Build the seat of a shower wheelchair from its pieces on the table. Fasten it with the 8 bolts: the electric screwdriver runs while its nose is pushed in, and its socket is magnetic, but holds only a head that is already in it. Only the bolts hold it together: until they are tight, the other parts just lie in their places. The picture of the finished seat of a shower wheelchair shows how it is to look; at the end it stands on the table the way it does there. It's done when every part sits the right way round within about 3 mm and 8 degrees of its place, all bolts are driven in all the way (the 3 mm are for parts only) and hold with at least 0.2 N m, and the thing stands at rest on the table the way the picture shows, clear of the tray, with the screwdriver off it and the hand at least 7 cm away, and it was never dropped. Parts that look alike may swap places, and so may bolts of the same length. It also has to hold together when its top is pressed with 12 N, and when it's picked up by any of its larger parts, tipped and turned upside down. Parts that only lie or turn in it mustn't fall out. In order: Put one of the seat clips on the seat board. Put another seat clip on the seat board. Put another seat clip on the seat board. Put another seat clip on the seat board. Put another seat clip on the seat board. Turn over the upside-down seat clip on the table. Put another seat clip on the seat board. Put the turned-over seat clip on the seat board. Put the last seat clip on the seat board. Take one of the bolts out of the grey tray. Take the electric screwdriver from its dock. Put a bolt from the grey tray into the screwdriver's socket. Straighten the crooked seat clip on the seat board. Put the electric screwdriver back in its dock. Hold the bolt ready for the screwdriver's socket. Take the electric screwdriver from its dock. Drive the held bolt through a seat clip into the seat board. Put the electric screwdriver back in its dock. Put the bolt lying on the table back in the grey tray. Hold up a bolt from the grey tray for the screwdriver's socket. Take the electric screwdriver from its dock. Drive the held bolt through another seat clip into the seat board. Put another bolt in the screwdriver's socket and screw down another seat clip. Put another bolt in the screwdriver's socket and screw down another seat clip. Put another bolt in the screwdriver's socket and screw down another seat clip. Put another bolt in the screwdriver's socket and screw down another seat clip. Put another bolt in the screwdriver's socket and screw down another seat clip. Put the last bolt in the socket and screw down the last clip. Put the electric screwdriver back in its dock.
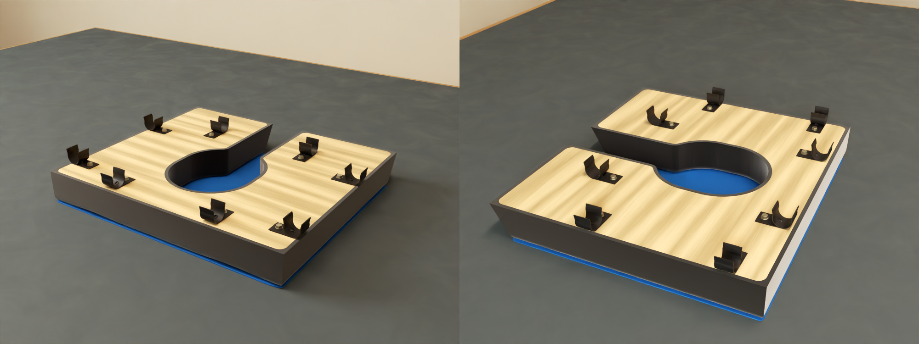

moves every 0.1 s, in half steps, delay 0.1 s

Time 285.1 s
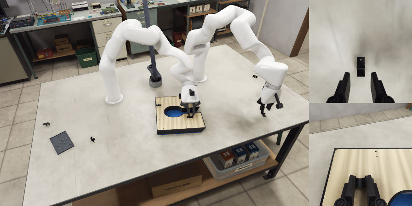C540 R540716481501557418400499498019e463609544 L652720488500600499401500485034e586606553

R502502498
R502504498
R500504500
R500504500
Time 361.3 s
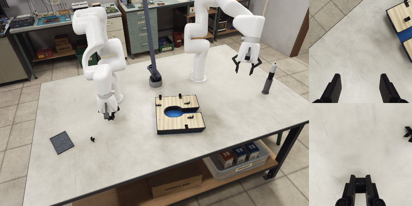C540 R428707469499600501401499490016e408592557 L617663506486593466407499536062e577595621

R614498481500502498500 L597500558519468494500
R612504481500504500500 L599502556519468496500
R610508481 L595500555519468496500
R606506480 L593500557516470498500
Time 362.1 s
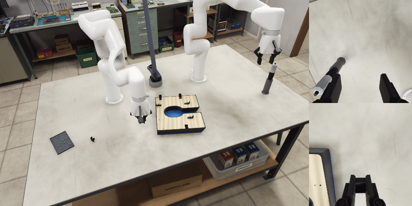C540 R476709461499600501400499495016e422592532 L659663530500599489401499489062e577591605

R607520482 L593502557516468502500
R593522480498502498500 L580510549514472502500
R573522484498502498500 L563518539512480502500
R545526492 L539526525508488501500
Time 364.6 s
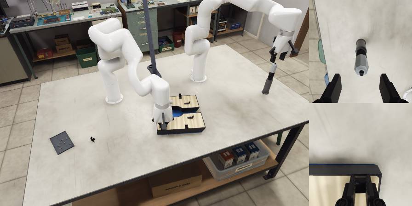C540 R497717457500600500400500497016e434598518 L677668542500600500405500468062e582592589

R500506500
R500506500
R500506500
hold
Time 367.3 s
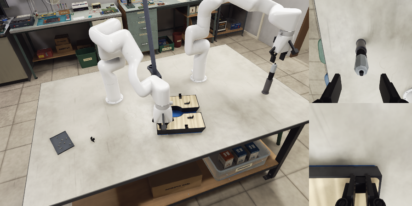C540 R497719457499600500400499498016e434598518 L677668542500600500405500468062e582592589

hold
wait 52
R500502502500500500515
R500502502500500500508
hold
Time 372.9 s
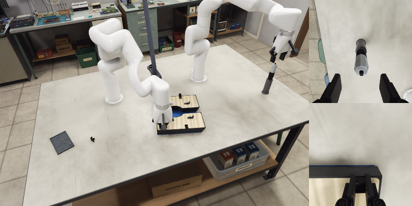C540 R497719458499600500400499498022e434598518 L677668542500600500405500468062e582592589

hold
R502496498
R500482498
R499462494500498500500
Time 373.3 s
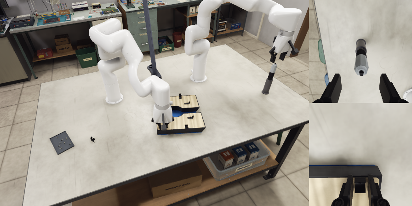C540 R497718458499600500400499497024e434598518 L677668542500600500405500468062e582592589

R500442482498496502500
R503436466497492506516
R506436438495484507500
R499442419495474509500
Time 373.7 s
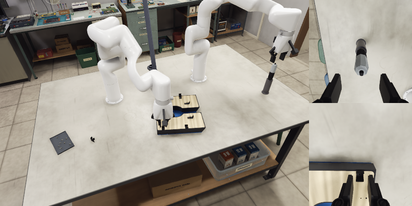C540 R498705451497600498400496491024e432597520 L677668542500600500405500468062e582592589

R466456421497464510500
R434462433501456506500
R406474449505452505500
R397486470507452505500 L500502500
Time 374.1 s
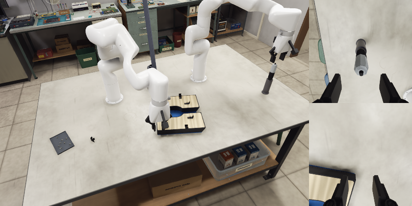C540 R486698437493600496407492463040e430597518 L677668542500600500405500468062e582592589

R395492484509454505500
R393494485510456503500
R393500487512456504500
R389504487511454506500
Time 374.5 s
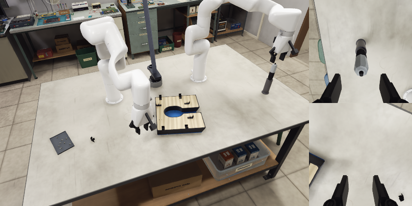C540 R464696434491600500425493435040e424595521 L677669542500600500405500468062e582592589

R386504489511454508500
R388504495511450510500
R387504501510446514500
R394510506510444515500
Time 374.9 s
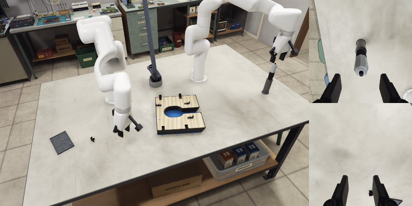C540 R441697433484599504452495412040e420594523 L677669542500600500405500468062e582592589

R406512511510444515500
R411516518508444515500
R420518527506442517500
R431520531502442518500
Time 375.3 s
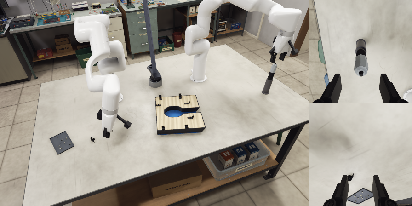C540 R422700436472596500492498400040e417592528 L677669542500600500405500468062e582592589

R445524535500444518500
R452524540498444518500
R458524543498442518500
R458524545496442518500
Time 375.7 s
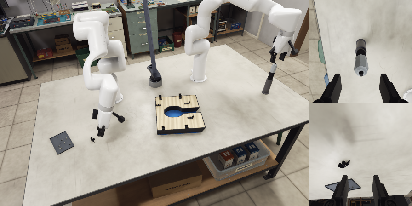C540 R412705444463592486532499405040e415591538 L677669542500600500405500468062e582592589

R462526545492444517500
R466526544490442515500
R468526542490442515500
R465526538488446513500
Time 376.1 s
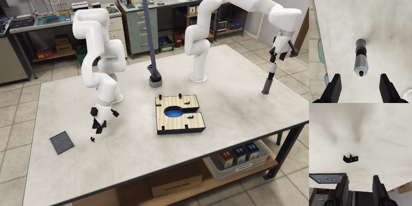C540 R404710452463586466567500426040e413591548 L677669542500600500405500468062e582592589

R472530530490454511500
R472534526493462507500
R482536512495476503500
R488534500
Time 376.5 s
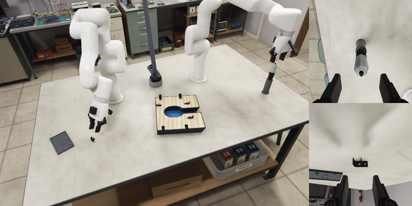C540 R399717458470582452584499446040e412590545 L677669542500600500405500468062e582592589

R497522492500498502500
hold
hold
hold
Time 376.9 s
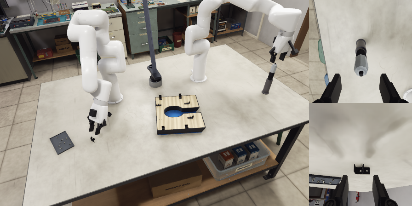C540 R399719457470582451585500447040e411591540 L677669542500600500405500468062e582592589

hold
hold
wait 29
R496506497
R492518497500502500500
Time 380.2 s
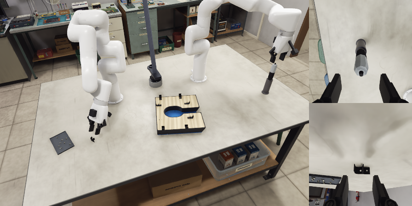C540 R398720456469582451585500447040e411591540 L677669542500600500405500468062e582592589

R489526494
R489526492500502500500
R491520491
R495522493
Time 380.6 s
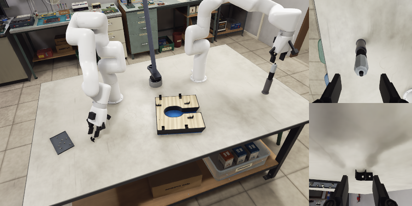C540 R396725455469582452584500446040e411592532 L677669542500600500405500468062e582592589

R499514494
R500508498
hold
hold
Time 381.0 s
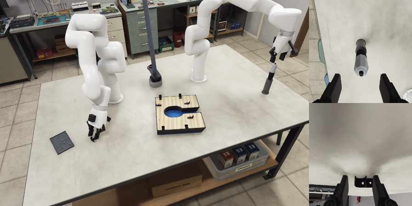C540 R396727454469582452584500446040e411592529 L677669542500600500405500468062e582592589

R500500500500500500472
hold
hold
hold
hold
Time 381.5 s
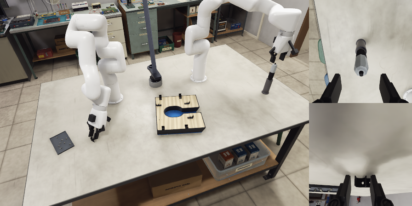C540 R396727454469582452584500446023e411592529 L677669542500600500405500468062e582592589

hold
hold
hold
hold
